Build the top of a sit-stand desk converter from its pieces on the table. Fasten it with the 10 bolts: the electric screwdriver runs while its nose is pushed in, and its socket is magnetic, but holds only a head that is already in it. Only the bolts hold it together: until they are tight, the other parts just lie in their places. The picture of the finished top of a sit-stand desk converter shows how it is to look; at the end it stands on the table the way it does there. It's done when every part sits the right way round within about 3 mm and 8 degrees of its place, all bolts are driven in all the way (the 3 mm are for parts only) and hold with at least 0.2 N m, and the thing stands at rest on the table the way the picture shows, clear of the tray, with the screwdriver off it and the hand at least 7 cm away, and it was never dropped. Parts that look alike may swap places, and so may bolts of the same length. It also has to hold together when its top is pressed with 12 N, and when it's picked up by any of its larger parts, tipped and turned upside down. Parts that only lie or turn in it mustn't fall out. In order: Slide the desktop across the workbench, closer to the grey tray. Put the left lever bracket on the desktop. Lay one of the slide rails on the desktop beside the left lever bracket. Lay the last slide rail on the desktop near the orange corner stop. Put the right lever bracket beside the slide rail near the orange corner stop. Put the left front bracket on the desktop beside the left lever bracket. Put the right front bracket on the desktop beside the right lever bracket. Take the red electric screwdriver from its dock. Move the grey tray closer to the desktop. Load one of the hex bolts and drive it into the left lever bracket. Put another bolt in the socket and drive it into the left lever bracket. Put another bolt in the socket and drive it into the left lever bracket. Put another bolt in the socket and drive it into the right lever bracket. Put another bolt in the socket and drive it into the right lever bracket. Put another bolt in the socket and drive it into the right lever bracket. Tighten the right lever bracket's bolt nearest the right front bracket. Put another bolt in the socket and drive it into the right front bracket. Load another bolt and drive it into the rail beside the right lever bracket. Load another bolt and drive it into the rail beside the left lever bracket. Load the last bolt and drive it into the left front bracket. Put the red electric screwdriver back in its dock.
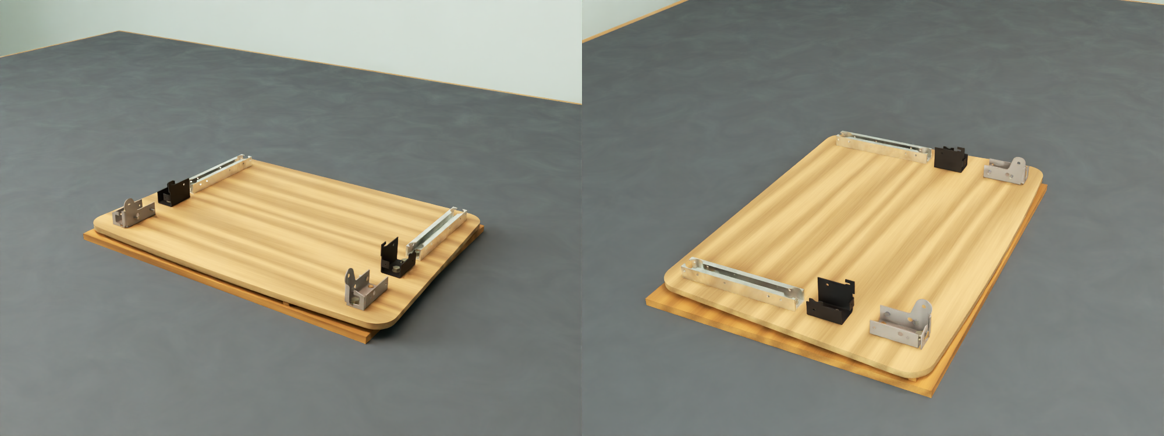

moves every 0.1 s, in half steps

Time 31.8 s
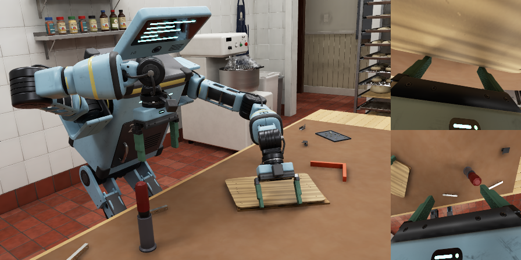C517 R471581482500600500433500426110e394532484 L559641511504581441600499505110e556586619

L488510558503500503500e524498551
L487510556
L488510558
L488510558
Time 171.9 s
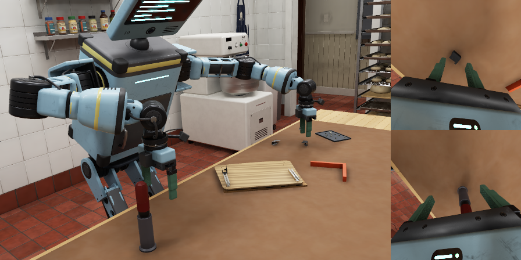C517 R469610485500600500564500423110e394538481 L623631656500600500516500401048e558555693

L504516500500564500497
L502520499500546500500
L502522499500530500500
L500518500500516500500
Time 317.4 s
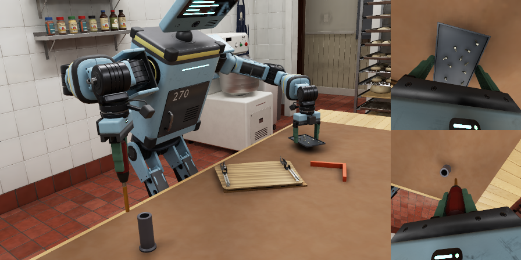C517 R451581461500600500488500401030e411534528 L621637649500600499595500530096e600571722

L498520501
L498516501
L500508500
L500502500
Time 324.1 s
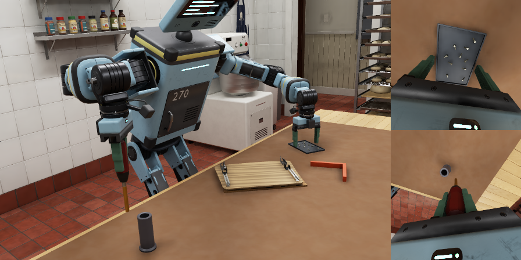C517 R450581461500600500488500401030e411534528 L621640649500600500597500524090e599572722

L505480496500558500473
L507486495500572500500
L507490497500584500467
L509492496500590500500
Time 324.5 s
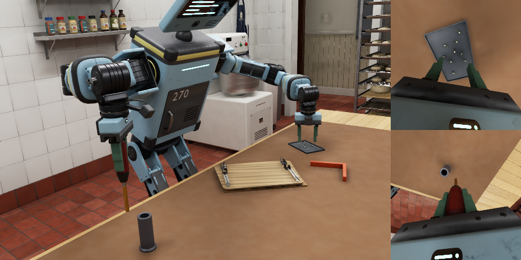C517 R450581461500600500488500401030e411534528 L622636648500600500596500471049e600570721

L509494496500590500470
L507494495500588500500e506488493
L507496495500584500483
L507500495500568500500
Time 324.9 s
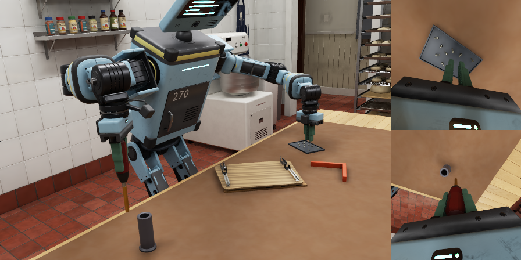C517 R450581461500600500488500401030e411534528 L624635647500600500557500418008e601568719

L503506497500550500500
L502508499500530500500
L503508501500514500500
L501506502
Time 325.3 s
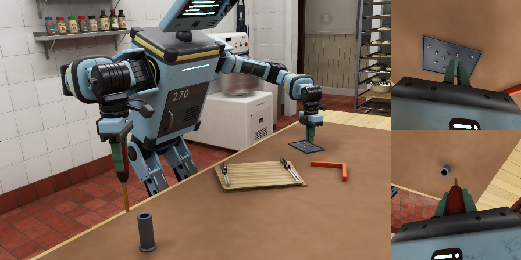C517 R450581461500600500488500401030e411534528 L625636646500600500534500406008e601568719

hold
hold
hold
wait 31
L500504500
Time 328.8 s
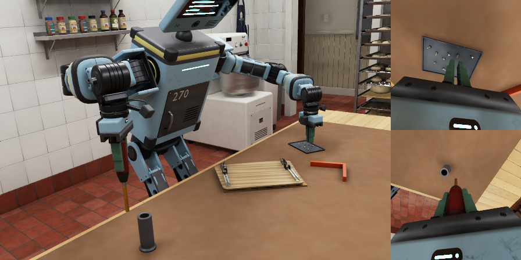C517 R450581461500600500488500401030e411534528 L625637647500600500534500406008e601569719

L502508499
L503510501500502500500
L503510501
L501512502498502501500
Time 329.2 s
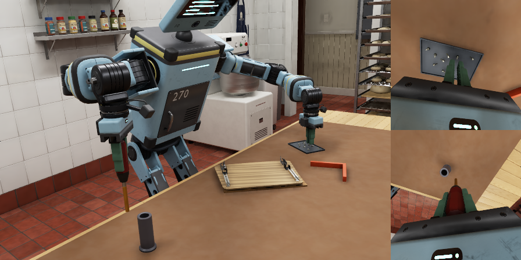C517 R450581461500600500488500401030e411534528 L625639647500600500533500405008e601569718

L501510502
L501510502
L500510500
L500510500
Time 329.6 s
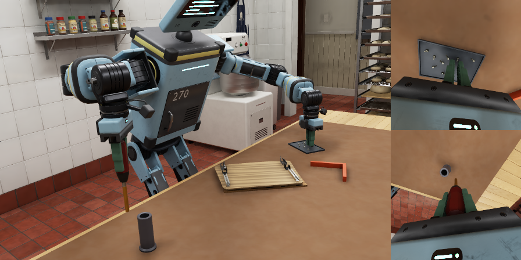C517 R450581461500600500488500401030e411534528 L625641647500600500532500405008e601570718

L500510500
L500512500
L500510500
L500506500
L500500500
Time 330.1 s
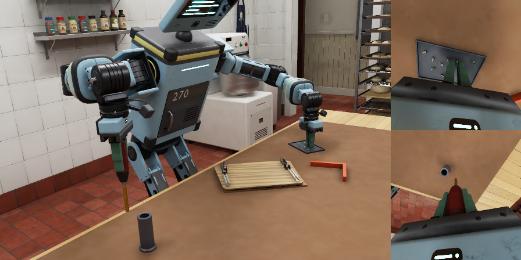C517 R450581461500600500488500401030e411534528 L625643647500600500532500405008e601571718

hold
hold
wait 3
L501500502500500500503
L501500502500500500503
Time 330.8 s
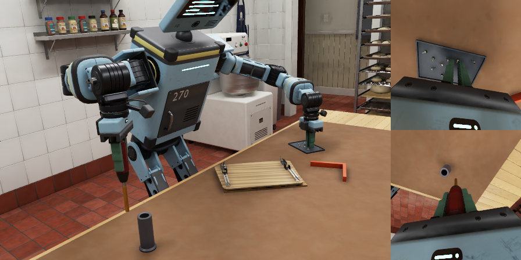C517 R450581461500600500488500401030e411534528 L625643647500600500532500405011e601571718

L500500500500500500496
hold
hold
hold
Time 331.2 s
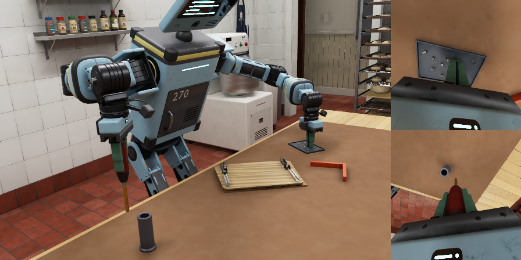C517 R450581461500600500488500401030e411534528 L625643647500600500532500405004e601571718

hold
hold
hold
hold
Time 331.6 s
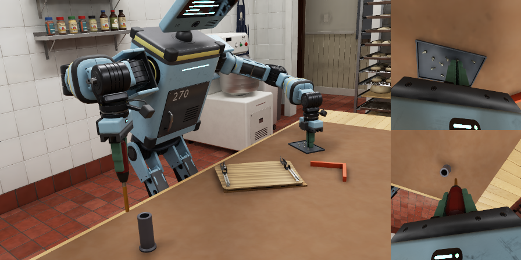C517 R450581461500600500488500401030e411534528 L625643647500600500532500405004e601571718

L503500501
L505500502
L508500503
L505502502
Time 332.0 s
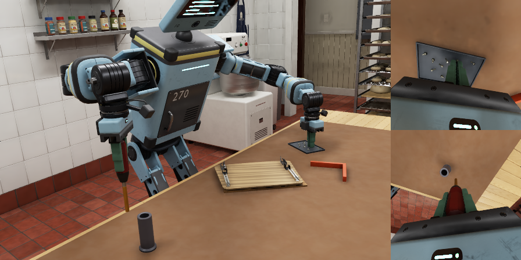C517 R450581461500600500488500401030e411534528 L626643647500600500532500405004e601571718

L503502501500500500495
L500502500
hold
hold
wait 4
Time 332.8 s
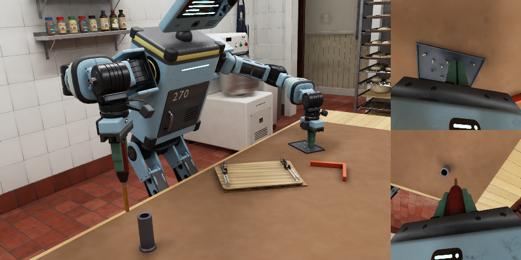C517 R450581461500600500488500401030e411534528 L627643647500600500532500405002e601571718

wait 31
R503498503 L500500500
R508498510 L500494500
R517496521 L499484498
R531494537500498500500 L496472495497502499500
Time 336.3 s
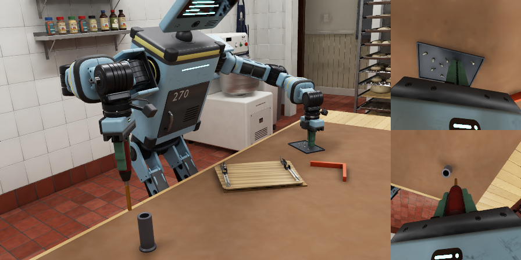C517 R453581464500600500488500401030e410534528 L626642647500600500532500405002e601571718

R546496553 L489466489494508496500
R559496565502498499500 L478466476488516490500
R564498572502496499500 L463472459479524484500
R564498572 L446482444473532480500
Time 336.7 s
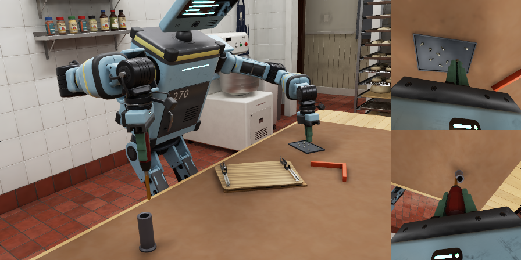C517 R463580475500600500490500401030e408535529 L623635643505600492523491403002e601569721

R565498574500498500500e506492498 L436488435469540475500
R565496574 L430490430467542470500
R563496574502498499500 L430488430467540465500
R562500573502496499500 L430488430471538464500
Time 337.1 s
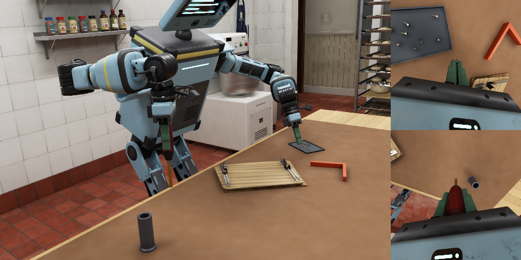C517 R479580493500600500491500400030e410534528 L607632627521591463485466407002e599571723

R565498574e529484491 L430484429472538460500
R564498572502498499500 L428486431473536457500e493542475
R565496569502496499500e541482491 L427484434475534456500
R565498569 L427484434476530454500
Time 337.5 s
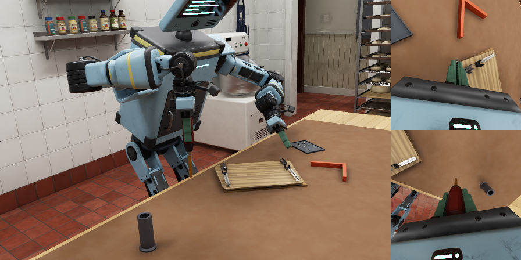C517 R491580508500600500493500400030e418531526 L592629613532575442453459422002e597580717

R568490570500498500500 L428478431476528449500
R564500572501496502500 L427488434478524448500
R564496572e558480495 L428484431477522447500
R564496572 L425484434478518444500
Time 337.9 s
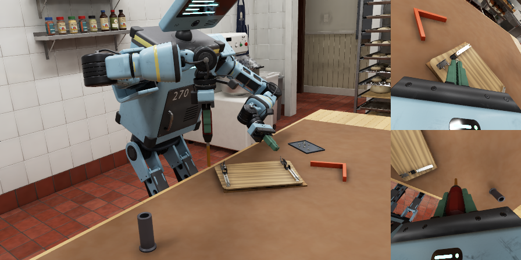C517 R508579525499600500496500400030e430527524 L574625596542545421422474443002e590594705

R564496572499498498500 L428484442482514447500
R565498574501496497500e570480503 L441484452485512454500
R564500576502496499500 L458486463489508466500e481520456
R564498578 L474492478492504479500
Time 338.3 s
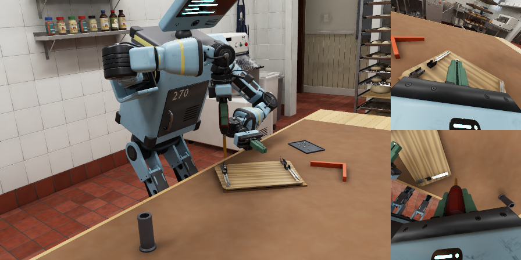C517 R522579542500600500498500400030e446523525 L561622585546519413412497452002e583602692

R564498576500498500500e581484516 L488498492496502491500
R565494574 L497496497499502496500
R563500570500496500500
R563502568e580492529
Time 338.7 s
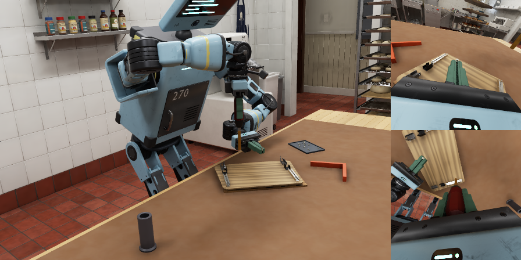C517 R536579558499600500500500400030e465521529 L559621584546516413412500453002e582603691

R565498569
R565496574500496500500
R565494574e577492545
R561500564
